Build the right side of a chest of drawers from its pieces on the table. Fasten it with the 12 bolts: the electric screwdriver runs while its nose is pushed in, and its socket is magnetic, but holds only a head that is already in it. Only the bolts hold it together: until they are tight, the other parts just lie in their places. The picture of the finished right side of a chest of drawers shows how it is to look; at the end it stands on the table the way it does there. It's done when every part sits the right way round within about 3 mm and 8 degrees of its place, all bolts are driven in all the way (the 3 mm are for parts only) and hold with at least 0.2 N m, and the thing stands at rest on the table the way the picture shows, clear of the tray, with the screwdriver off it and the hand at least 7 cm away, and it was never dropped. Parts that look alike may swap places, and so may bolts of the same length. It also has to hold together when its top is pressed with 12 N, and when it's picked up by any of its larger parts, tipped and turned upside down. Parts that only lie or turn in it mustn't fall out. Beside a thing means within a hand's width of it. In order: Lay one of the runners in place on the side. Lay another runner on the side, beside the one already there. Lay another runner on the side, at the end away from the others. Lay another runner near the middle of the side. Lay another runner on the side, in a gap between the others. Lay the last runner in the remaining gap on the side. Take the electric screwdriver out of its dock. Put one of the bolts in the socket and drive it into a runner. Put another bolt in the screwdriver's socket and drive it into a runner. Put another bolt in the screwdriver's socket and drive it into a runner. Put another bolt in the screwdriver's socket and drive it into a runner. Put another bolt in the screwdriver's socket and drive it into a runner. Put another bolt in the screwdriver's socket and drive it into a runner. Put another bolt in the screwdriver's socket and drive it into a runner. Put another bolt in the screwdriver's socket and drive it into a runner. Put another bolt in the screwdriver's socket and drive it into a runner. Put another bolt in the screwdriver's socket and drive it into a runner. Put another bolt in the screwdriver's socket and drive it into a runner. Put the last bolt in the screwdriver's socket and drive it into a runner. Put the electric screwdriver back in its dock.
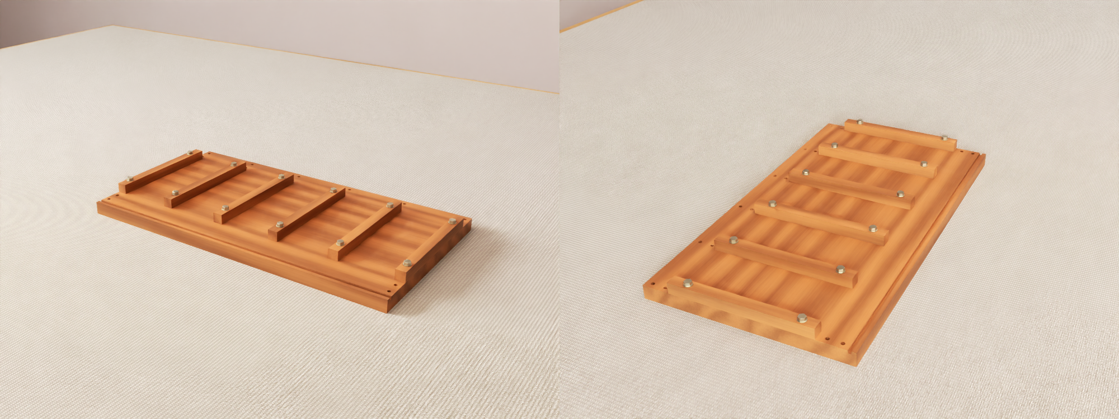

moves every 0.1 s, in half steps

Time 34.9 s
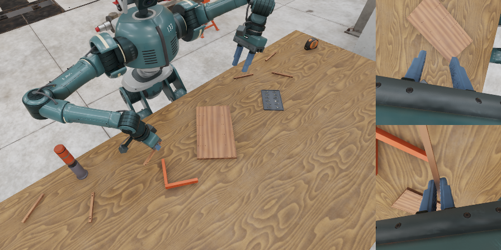C550 R455689382523595522424504565008e367623383 L536636430470592475439501579044e563599514

R555478541525556499500 L469524503508446525500
R553478541526554501500 L470522504508448525500
R553480541527552502500 L470522504512448528500
R557480540529554501500e533488489 L470522504513448529500
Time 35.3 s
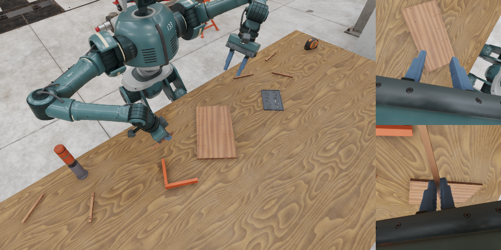C550 R467684391532590529456487589008e373621381 L528641430463588469415482549044e565600519

R561482538530552503500 L472524503513450529500
R561478538531552505500 L472524503515450528500e500506519
R557474540532550506500 L473524502516452530500
R556474543532550506500 L471522502517452532500
